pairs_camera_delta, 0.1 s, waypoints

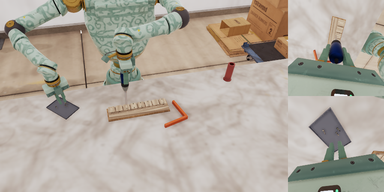R -416 23 1261, 8 71 70, 82 -45 35, 13. L -87 -80 1138, -3 73 69, -23 -67 70, 37. Base. Camera 1711, 0 -73 -69

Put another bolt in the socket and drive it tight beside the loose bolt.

R: position x=-35 y=+19 z=+22 rotation rx=-1.4 ry=-10.4 rz=-3.6 grip=+1 | L: position x=+0 y=+0 z=+0 grip=-10 | base forward=+0 left=+0 turn_left=+0.0
